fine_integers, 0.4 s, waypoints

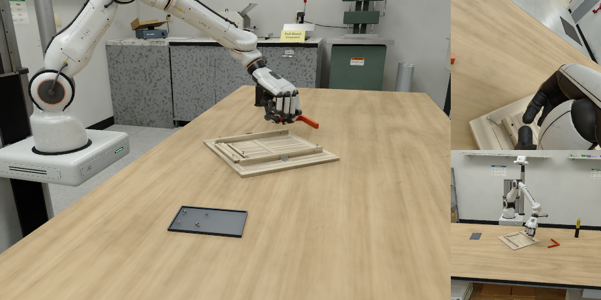R 677 321 809, 1 -4 -100, 95 -30 2, 0, tips 24 53 154, 26 81 157, 9 61 105, -14 57 94, -30 55 85. Base. Camera 858 -901 1167, -28 90 -34, 96 29 -1
67748,32106,80943,25004,18366,-231,0,2418,5326,15429,2596,8065,15681,904,6136,10496,-1434,5685,9402,-3003,5538,8496,0,0,0

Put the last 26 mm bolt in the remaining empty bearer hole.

67642,32463,80820,25197,17988,422,31,2409,5333,15427,2597,8075,15659,905,6165,10435,-1437,5684,9412,-2995,5623,8425,6,-14,0
